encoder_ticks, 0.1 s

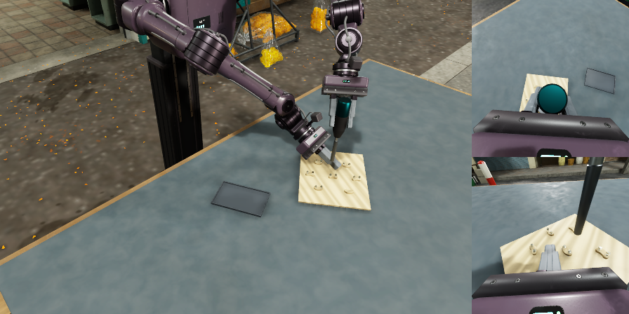R joints 84 -2 -132 73 -20 -51 -33, 643 62 29, 86 14 -49, 16 -99 0, 0. L joints 103 25 -108 79 -45 10 -80, 657 12 214, 36 -44 -82, -77 -64 0, 35. Torso joints 689. Base. Camera 1070 -746 772, -57 52 -64, 68 73 -1
3005,2031,548,2877,1822,1472,1673,0,3224,2332,820,2942,1538,2165,1139,35,689,0,0,2048

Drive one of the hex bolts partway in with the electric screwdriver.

3006,2031,548,2878,1822,1473,1674,0,3209,2264,812,2859,1554,2225,1078,0,690,0,0,2048
